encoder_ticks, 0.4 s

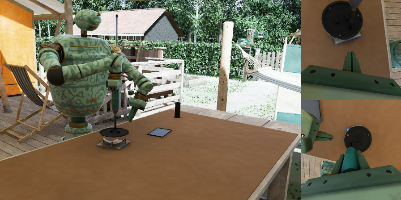R joints 78 30 -70 105 123 -130 87, 461 -119 214, 1 1 -100, 51 -86 0, 37. L joints 56 16 -59 86 100 -98 -20, 467 -13 102, -12 -47 -88, -97 25 0, 2. Torso joints 324. Base. Camera 1463 -1126 522, -60 78 -20, 79 61 3
2936,2393,1257,3247,3447,570,3033,37,2685,2231,1377,3022,3190,934,1820,2,324,0,0,2048

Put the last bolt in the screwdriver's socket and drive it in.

2933,2390,1255,3241,3443,570,3030,27,2685,2231,1377,3020,3191,934,1819,0,324,0,0,2048
